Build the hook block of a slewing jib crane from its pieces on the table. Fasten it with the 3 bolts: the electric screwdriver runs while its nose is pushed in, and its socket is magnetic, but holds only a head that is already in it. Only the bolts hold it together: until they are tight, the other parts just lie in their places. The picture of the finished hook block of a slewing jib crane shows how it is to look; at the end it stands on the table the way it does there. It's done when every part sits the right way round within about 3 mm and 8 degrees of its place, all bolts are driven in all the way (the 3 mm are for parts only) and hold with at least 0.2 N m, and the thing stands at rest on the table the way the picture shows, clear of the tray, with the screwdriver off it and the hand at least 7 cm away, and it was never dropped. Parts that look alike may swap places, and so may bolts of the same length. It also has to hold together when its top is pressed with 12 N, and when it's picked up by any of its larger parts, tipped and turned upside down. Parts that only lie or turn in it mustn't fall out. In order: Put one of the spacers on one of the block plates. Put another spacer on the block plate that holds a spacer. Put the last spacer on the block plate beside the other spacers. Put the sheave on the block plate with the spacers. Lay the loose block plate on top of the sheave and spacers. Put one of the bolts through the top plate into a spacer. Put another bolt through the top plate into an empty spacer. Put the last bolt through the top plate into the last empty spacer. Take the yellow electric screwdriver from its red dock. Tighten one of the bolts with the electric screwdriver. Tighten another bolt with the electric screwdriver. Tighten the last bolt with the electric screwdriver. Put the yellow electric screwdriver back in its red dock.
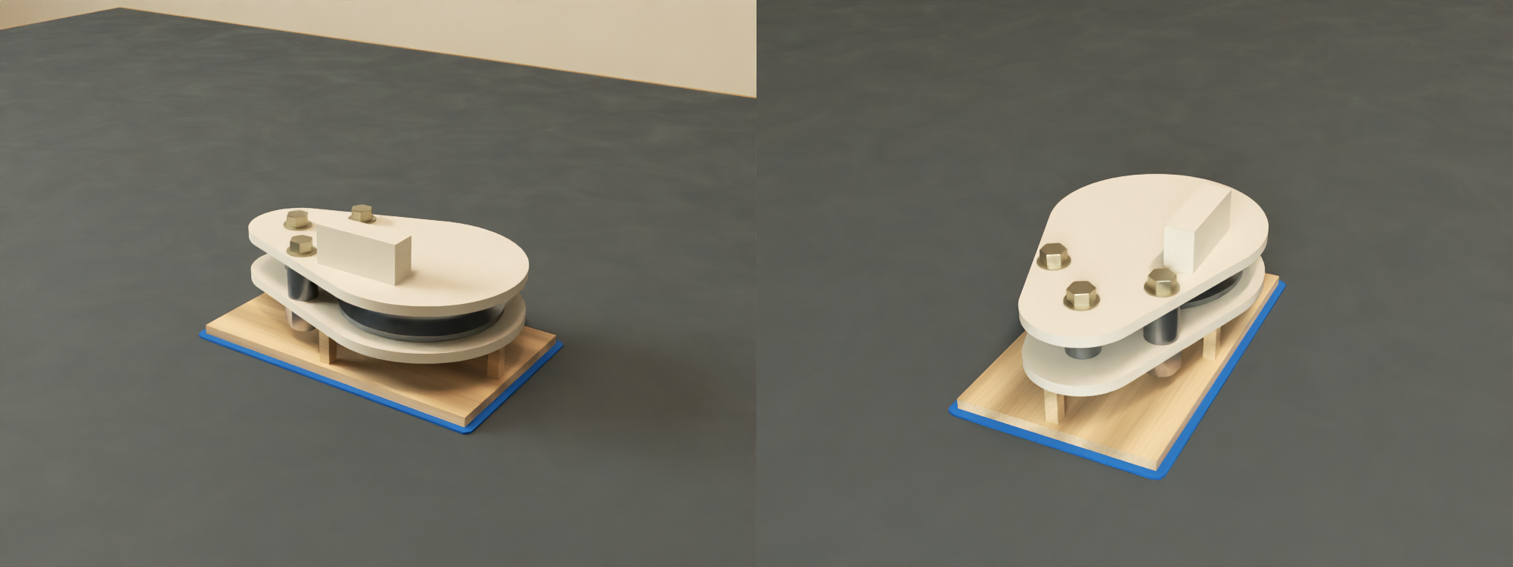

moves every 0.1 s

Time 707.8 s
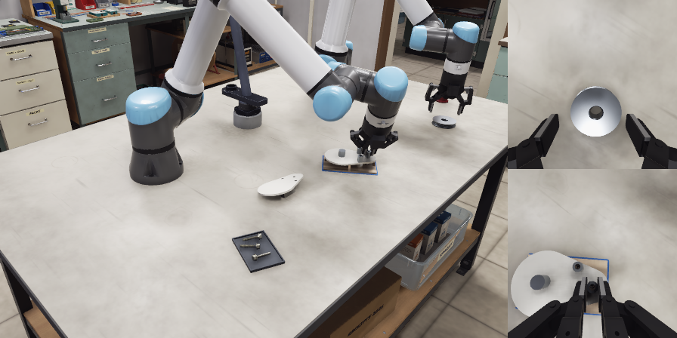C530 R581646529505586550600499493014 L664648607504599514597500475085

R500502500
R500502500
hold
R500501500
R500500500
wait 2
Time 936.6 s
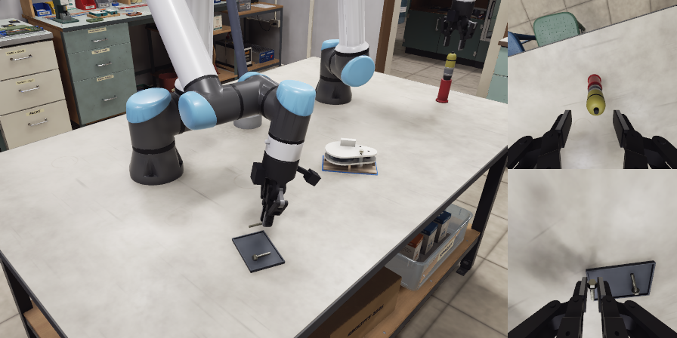C530 R508646450482598494526499403013 L685604666500600500550500414056

R521490523503488493500
R519493522503486491500
R516494519504485491500
R516495518505484491500
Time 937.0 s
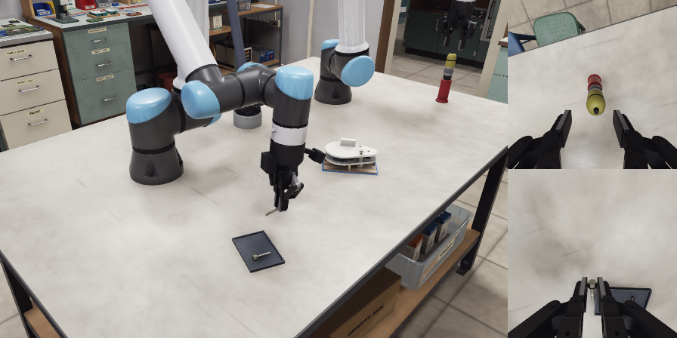C530 R516643459495600497546500411013 L685604666500600500550500414056

R517496517505484491500
R517496518506484492500
R516497518506484492500
R515496518506484492500
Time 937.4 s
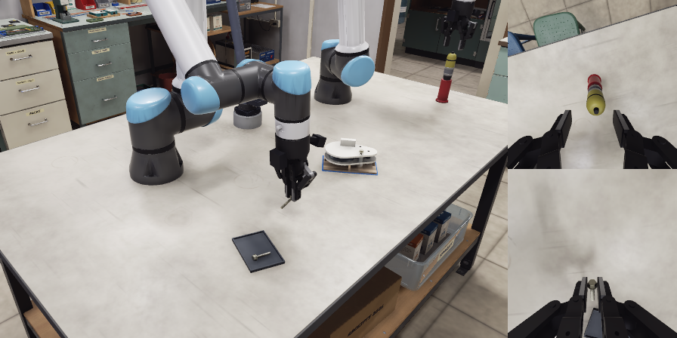C530 R523641467507600505566499425013 L685604665500600500550500414056

R515496518507484493500
R514496517508484494500
R514497518508484494500
R515496518508484494500
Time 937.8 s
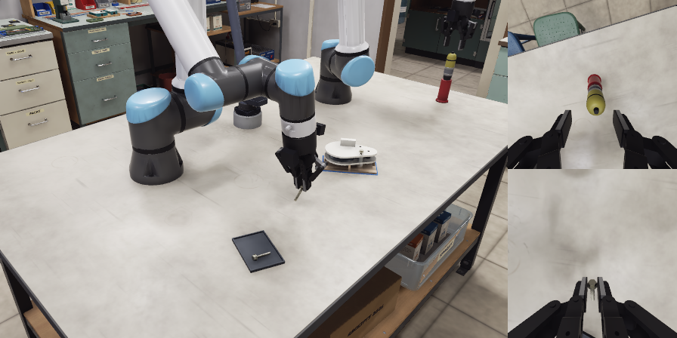C530 R529639475513598518582500443013 L685604666500600500550500414056

R515497518508484495500
R515497518509484495500
R515496518509484496500
R515496518510484496500
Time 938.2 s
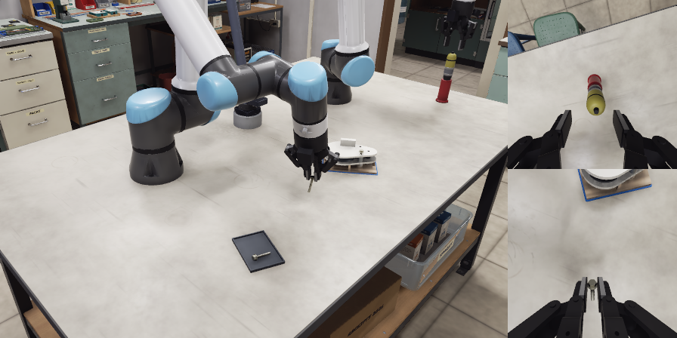C530 R536638483513593533594500465013 L685604665500600500550501414056

R514496517510485497500
R515496517510484498500
R516495518510484498500
R515495518510485499500
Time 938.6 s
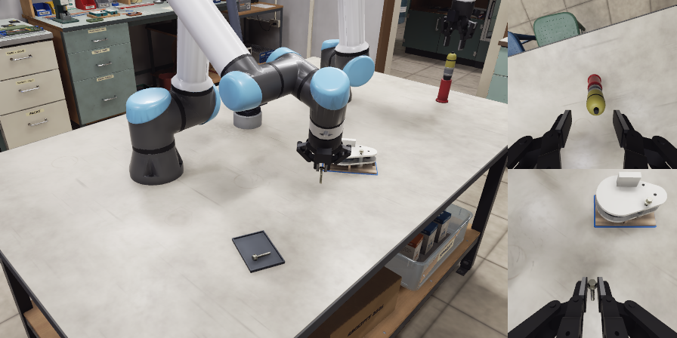C530 R543636491506587549599500488013 L685604665500600500550501414056

R514495518510484499500
R514496517510484500500
R514496517510484501500
R514496517510484501500
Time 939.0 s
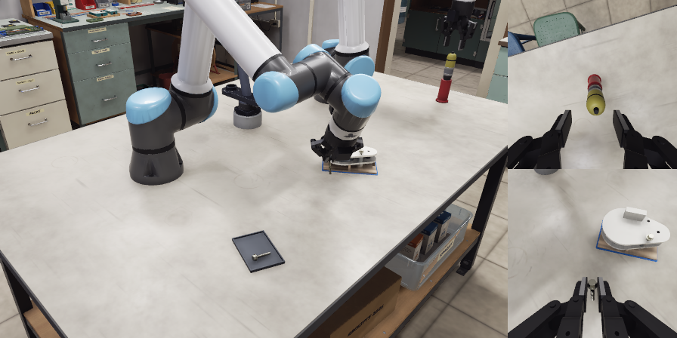C530 R549634499492579560599500512013 L685604666500600500550501414056

R514496518510484501500
R514496518510485502500
R514496517510485503500
R513497516509484504500
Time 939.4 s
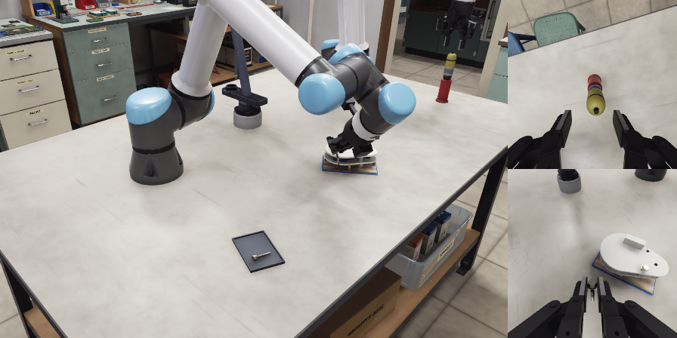C530 R555632507475570567593500535013 L685604665500600500550501414056

R513497516509484504500
R513496517509484505500
R512496517509484505500
R513497518509484506500
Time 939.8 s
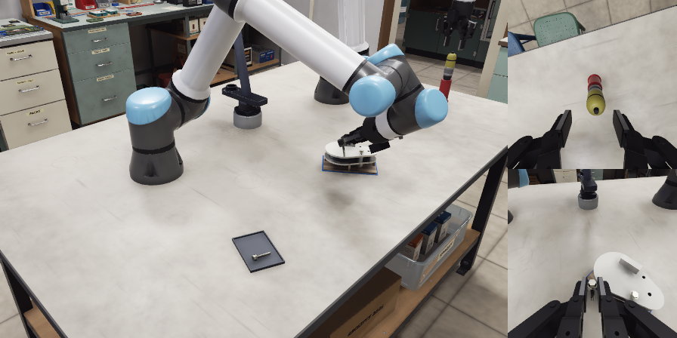C530 R560630514454559566582500557013 L685604665500600500550501414056

R514497517508484506500
R515497517508484507500
R514496517507484507500
R514496517507484508500
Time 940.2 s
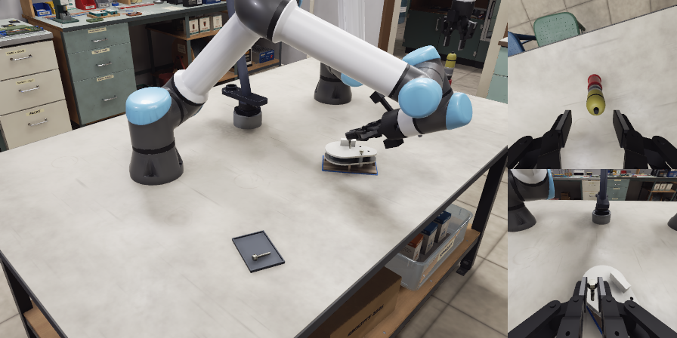C530 R567628522434547558566500575013 L685604665500600500550501414056

R514495519506484508500
R516496521505485508500
R519496523505486508500
R518501522504490507500
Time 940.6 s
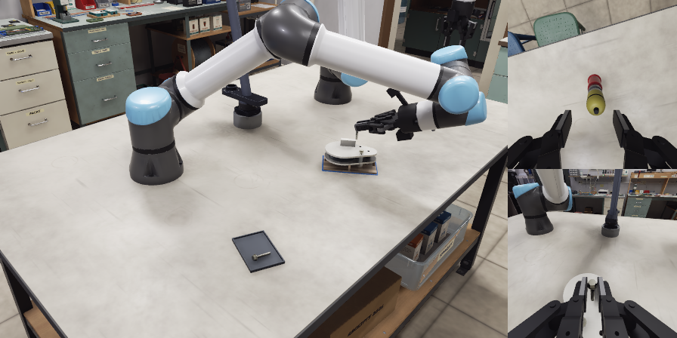C530 R574626531418536545548499588013 L685604665500600501550501414056

R516506520502494505500
R511510513501497503500
R505512505 L500500500
R502509501
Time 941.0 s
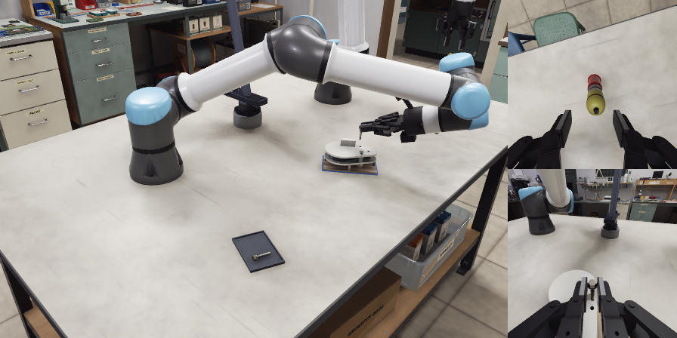C530 R578630536415532542544500590013 L685604665500600500550501414056

R501504500
R500501500500500499500
L500500500
hold
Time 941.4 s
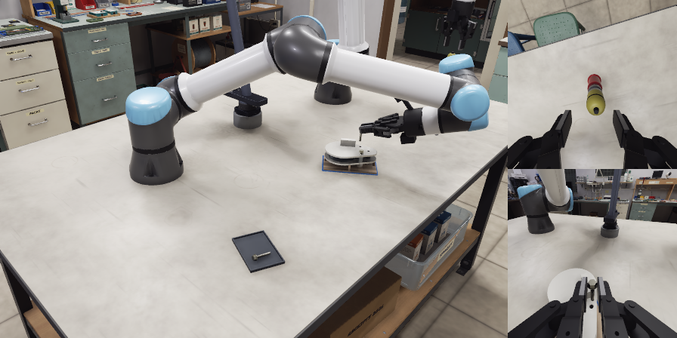C530 R578631536415532542544500590013 L685604666500600500550500414056

hold
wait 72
R501501499499500500500
R501504499
R501506499499500500500
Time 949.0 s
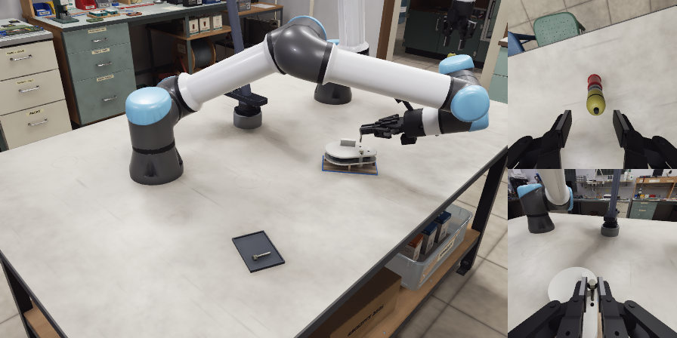C530 R578632536415533542544500590013 L685604666500600500550500414056

R500506500
R500505500
R500505500
R501504500
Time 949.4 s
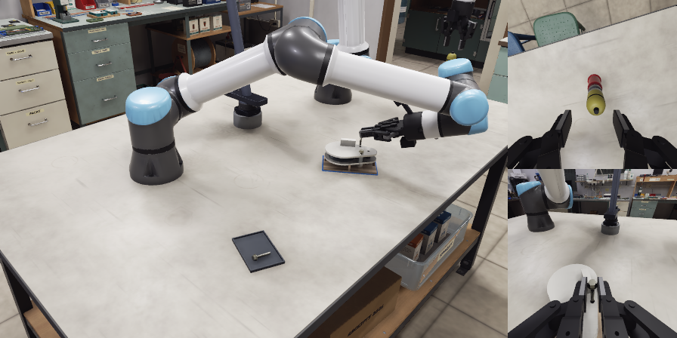C530 R578634536415533542544501590013 L685604666500600500550500414056

R500503500
R500503500
R500503500
R500502500
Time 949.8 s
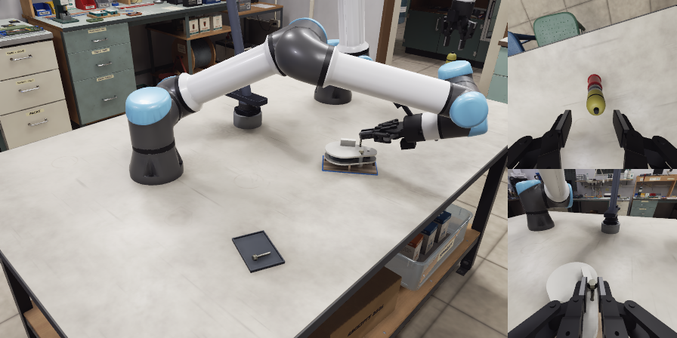C530 R579635536415533542544501590013 L685604666500600500550500414056

R500502500
R500502500
R500502501
hold
